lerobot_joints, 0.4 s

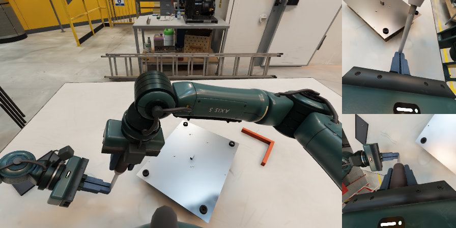R joints 79 12 -76 113 -99 80 88, 323 104 202, -1 42 -91, 19 -89 -42, 30. L joints 56 78 -87 120 -53 40 -82, 323 173 81, 1 -81 -59, -100 -1 0, 2. Torso joints 354. Base. Camera 114 -3 531, 76 -3 -65, -3 -100 0
{"right_j1.pos": 79.3, "right_j2.pos": 11.9, "right_j3.pos": -76.4, "right_j4.pos": 113.2, "right_j5.pos": -99.0, "right_j6.pos": 79.7, "right_j7.pos": 88.4, "right_grip.pos": 28, "left_j1.pos": 56.0, "left_j2.pos": 78.1, "left_j3.pos": -87.2, "left_j4.pos": 120.3, "left_j5.pos": -52.5, "left_j6.pos": 39.6, "left_j7.pos": -81.6, "left_grip.pos": 2, "t1.pos": 354.4, "forward.pos": 0.0, "left.pos": 0.0, "turn_left.pos": 0.0}

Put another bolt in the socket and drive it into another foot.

{"right_j1.pos": 79.6, "right_j2.pos": 12.1, "right_j3.pos": -76.1, "right_j4.pos": 113.5, "right_j5.pos": -98.5, "right_j6.pos": 80.1, "right_j7.pos": 88.5, "right_grip.pos": 1, "left_j1.pos": 55.9, "left_j2.pos": 78.1, "left_j3.pos": -86.9, "left_j4.pos": 120.6, "left_j5.pos": -51.6, "left_j6.pos": 39.5, "left_j7.pos": -82.2, "left_grip.pos": 0, "t1.pos": 354.5, "forward.pos": 0.0, "left.pos": 0.0, "turn_left.pos": 0.0}
